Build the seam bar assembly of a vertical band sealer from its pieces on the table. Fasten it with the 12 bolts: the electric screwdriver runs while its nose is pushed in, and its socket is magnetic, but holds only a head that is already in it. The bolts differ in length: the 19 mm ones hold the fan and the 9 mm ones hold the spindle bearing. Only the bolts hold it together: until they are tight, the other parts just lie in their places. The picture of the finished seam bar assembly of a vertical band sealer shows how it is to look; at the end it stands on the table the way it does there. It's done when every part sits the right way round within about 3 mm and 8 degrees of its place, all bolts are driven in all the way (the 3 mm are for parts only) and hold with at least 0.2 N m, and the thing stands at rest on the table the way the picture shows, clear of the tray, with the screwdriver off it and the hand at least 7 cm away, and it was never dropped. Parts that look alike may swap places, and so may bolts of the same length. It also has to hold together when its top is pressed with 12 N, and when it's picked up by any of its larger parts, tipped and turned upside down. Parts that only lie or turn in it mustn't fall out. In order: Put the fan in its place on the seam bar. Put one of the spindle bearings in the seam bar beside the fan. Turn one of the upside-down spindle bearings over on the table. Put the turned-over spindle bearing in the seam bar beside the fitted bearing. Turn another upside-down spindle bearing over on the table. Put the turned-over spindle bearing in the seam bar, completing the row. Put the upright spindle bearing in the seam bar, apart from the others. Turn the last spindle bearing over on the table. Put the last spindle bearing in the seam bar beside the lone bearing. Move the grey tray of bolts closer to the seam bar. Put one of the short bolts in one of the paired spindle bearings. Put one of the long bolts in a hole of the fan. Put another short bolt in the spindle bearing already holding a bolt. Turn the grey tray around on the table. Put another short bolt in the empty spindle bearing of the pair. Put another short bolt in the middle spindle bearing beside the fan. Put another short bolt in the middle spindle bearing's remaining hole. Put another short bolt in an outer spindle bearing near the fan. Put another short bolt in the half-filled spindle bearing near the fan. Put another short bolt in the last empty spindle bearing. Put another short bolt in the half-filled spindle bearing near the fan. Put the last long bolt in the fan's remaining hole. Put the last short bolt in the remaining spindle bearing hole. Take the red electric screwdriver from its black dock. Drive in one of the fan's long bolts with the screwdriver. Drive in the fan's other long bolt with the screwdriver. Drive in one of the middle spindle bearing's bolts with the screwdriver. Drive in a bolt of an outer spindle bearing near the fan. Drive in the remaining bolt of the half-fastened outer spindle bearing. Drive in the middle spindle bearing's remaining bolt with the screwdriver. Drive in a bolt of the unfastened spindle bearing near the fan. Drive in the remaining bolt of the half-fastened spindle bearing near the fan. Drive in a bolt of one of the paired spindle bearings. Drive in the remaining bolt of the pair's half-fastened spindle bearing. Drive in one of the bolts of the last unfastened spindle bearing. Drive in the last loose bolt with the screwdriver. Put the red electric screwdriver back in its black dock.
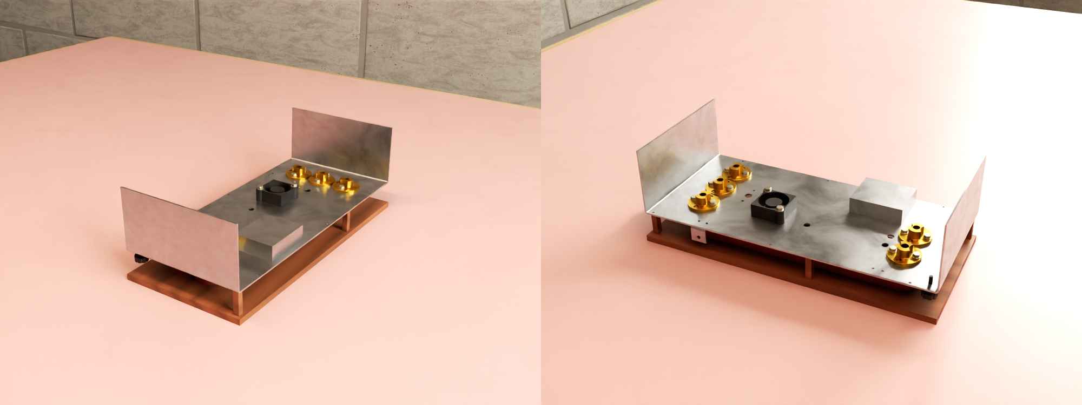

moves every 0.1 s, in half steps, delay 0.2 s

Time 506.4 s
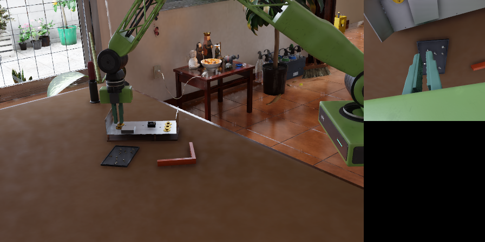C523 R435660615501600493600498494010e514514608

R506530437504514499540
R503542454502510499540
R503542472502508499540
R503536484502504499540
R500530494500500500533
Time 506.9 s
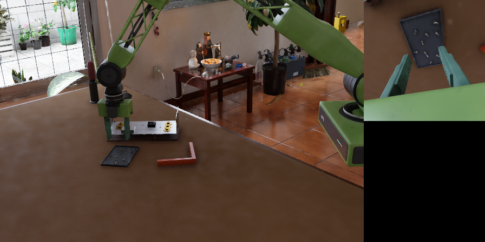C523 R437667600501600497598499481071e510517597

R499518498
R502508499
R502502499
R500502500
hold
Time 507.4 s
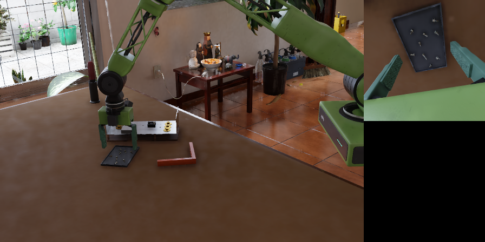C523 R437672599501600497598499481104e508519596

hold
hold
hold
hold
hold
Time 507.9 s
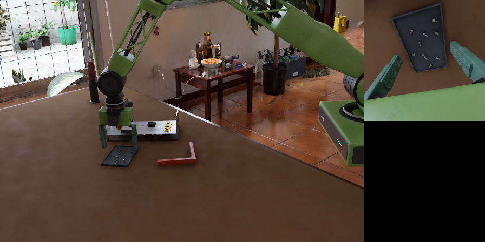C523 R437672599501600497598499481104e508520596

hold
hold
hold
hold
hold
